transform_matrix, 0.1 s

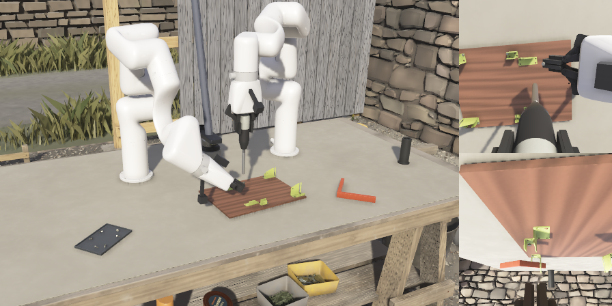R 468 -103 93, 0 81 -59, -100 0 0, 2. L 428 -60 280, 0 0 -100, 0 -100 0, 34. Camera 1772 -748 765, -84 40 -36, 43 91 1
right matrix: -0.002 -1.000 0.003 0.468 -0.586 0.004 0.810 -0.103 -0.810 0.000 -0.586 0.093; gripper: 0.002
left matrix: 1.000 -0.004 0.000 0.428 -0.004 -1.000 -0.005 -0.060 0.000 0.005 -1.000 0.280; gripper: 0.034

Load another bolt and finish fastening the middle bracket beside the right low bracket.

right matrix: -0.002 -1.000 0.003 0.467 -0.586 0.004 0.810 -0.102 -0.810 0.000 -0.586 0.093; gripper: 0.000
left matrix: 1.000 -0.012 0.000 0.428 -0.012 -1.000 -0.005 -0.060 0.000 0.005 -1.000 0.281; gripper: 0.020
